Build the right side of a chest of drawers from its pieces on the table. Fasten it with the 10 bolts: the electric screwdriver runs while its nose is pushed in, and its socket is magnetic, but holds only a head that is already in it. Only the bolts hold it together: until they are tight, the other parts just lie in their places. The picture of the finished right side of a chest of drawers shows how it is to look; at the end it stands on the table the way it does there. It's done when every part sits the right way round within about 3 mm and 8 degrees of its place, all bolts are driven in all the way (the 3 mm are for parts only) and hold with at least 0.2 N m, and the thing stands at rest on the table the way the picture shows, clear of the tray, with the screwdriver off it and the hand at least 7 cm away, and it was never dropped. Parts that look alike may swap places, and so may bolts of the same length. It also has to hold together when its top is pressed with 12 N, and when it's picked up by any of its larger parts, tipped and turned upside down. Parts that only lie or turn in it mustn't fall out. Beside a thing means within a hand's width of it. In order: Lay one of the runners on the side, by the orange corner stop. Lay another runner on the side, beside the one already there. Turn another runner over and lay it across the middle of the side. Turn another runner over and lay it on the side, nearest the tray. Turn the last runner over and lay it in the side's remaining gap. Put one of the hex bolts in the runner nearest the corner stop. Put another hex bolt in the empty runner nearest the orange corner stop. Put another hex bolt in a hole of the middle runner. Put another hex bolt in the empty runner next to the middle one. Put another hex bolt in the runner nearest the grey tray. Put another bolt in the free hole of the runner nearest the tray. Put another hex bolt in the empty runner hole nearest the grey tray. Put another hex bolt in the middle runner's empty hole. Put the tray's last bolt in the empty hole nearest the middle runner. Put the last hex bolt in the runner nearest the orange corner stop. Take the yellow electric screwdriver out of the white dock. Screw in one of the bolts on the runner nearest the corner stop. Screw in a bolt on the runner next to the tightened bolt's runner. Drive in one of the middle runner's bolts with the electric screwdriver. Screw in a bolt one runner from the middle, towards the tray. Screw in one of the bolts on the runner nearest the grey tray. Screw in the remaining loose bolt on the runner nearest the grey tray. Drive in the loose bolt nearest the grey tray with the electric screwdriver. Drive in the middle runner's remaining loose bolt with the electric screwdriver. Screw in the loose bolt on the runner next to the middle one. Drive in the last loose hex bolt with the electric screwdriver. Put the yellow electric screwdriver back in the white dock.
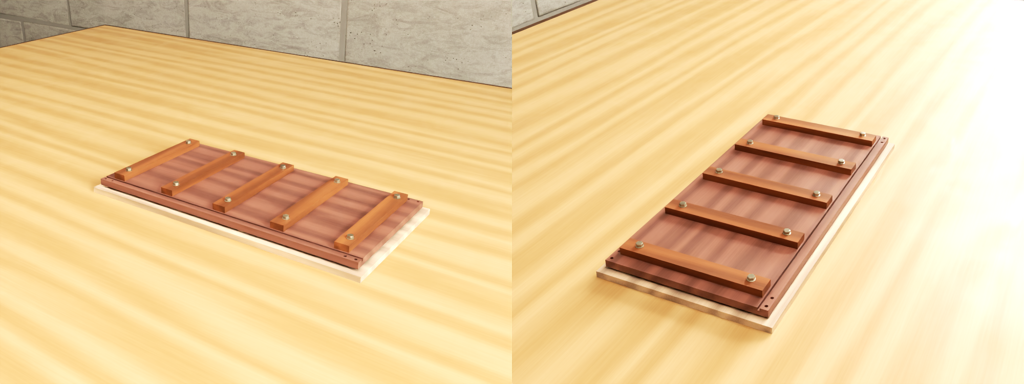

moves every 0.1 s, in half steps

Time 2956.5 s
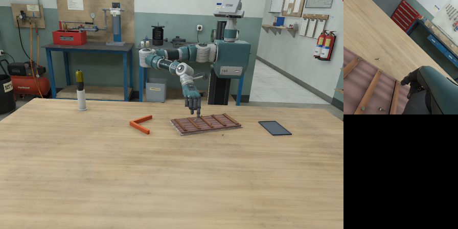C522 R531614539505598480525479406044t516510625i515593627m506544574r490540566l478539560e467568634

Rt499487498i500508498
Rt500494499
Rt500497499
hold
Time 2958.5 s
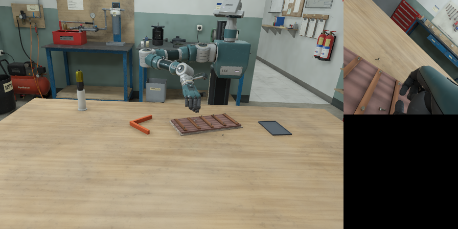C522 R531614539505598480525479406003t517533606i518559608m506544574r490540566l478539560e467568634

Rt501509494i503486492m501500497r500500497l501500497
Rt502516490i504481488
Rt502515492i503487491m500500497r500500497
Rt499497504i498508505m500500502r500500502l500500502
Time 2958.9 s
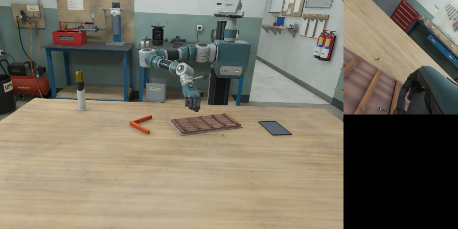C522 R531614539505598480525479406000t518539603i520550604m506544571r490540562l479539557e467568634

Rt499498502r500500502l500500502
Rt500497503
Rm500500502r500500502l500500501
Ri500501500
hold
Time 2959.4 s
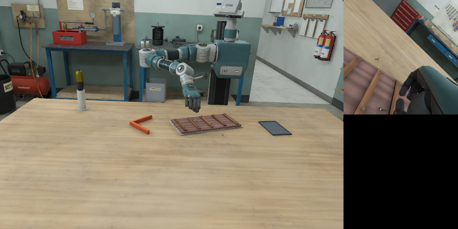C522 R531614539505598480525479406000t518536606i518558608m507544575r490540566l478539559e467568634

hold
hold
R500506504506496502500
R497518508514490505500
R495530510520488507500
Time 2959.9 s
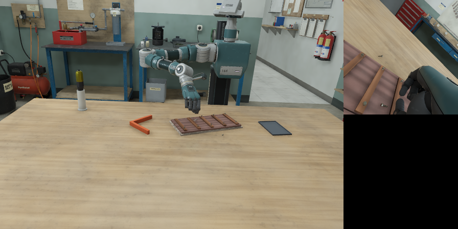C522 R530616540504599484528484405000t518536606i518558608m507544575r490540566l478539559e468568633

R497538510518488507500
R499534508514492505500
R500518506
hold
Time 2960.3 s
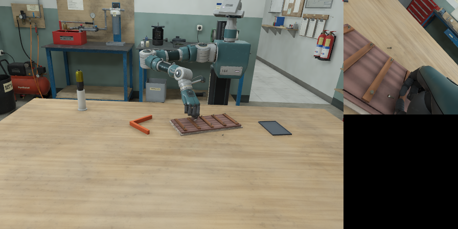C522 R529622541502600495534494406000t518536606i518558608m507544575r490540566l478539559e468569631

hold
hold
hold
hold
hold
hold
hold
hold
hold
hold
hold
R502500502
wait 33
R508502501500496500500
R516506503500494500500
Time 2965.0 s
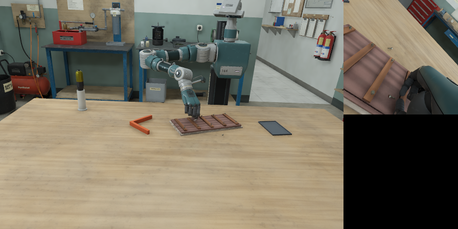C522 R530622542502600495535494407000t518536606i518558608m507544575r490540566l478539559e468569631

R516510505498494500500e502496496
R512512503498496500500
hold
R504504502
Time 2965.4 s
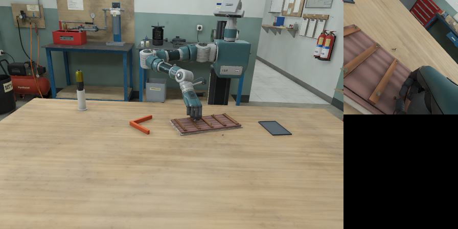C522 R532624542502600494538494408000t518536606i518558608m507544575r490540566l478539559e469569630

R502500502
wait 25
R502502502
R500504504
R500506504
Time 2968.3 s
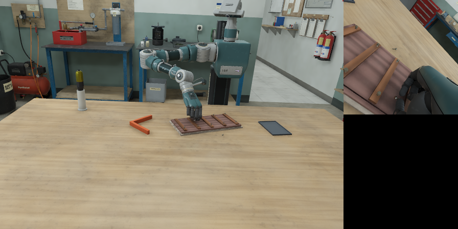C522 R532625542502600494538494408000t518536606i518558608m507544575r490540566l478539559e469569630

R500506504
R502506502
R500506502
R500506502
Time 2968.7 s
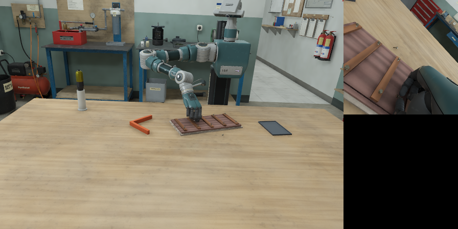C522 R532627542502600494538494408000t518536606i519558608m507544575r490540566l478539559e469569630

R500506502
R502498502
hold
hold
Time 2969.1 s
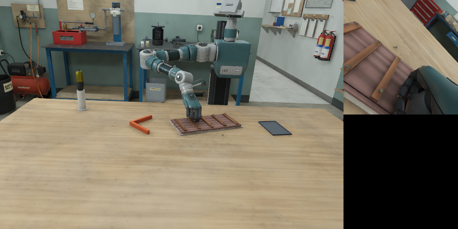C522 R532627542502600494538494408000t518536606i519558608m507544575r490540566l479539559e469569630

hold
hold
hold
hold
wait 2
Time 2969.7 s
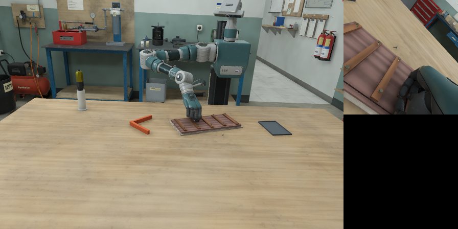C522 R532627542502600494538494408000t518536606i519558608m507544575r490540566l479539560e469569630

hold
hold
hold
hold
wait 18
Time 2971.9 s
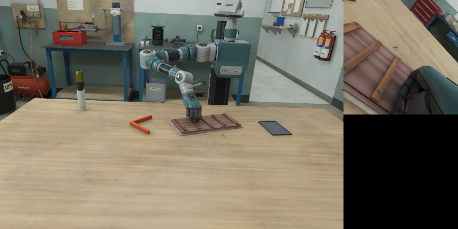C522 R532627542502600494538494408000t518536606i519558608m507544575r490540566l479539560e469569630

hold
hold
hold
hold
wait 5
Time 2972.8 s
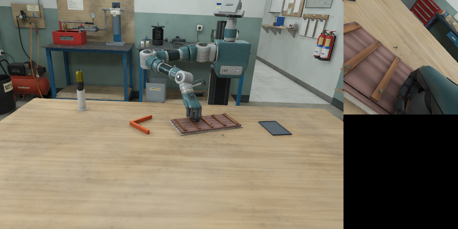C522 R532627542502600494538494408000t518536606i519558608m507544575r490540566l479539560e469569630

hold
hold
hold
hold
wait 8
